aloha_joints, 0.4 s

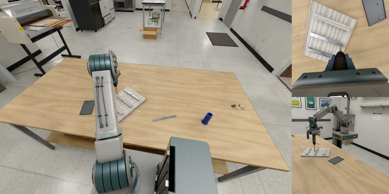R joints 69 53 2 63 -1 64 30, 312 -605 178, 0 1 -100, 99 -11 0, 29. Torso joints 533. Base. Head -80 47. Camera -62 71 785, 12 -67 -73, -98 -17 0
[1.196, 0.924, 0.033, 1.105, -0.026, 1.114, 0.519, 0.27, 0.533, 0.000, 0.000, 0.000, -1.395, 0.816]

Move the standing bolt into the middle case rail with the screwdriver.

[1.190, 0.911, 0.031, 1.147, -0.026, 1.085, 0.525, 0.18, 0.533, 0.000, 0.000, 0.000, -1.395, 0.816]
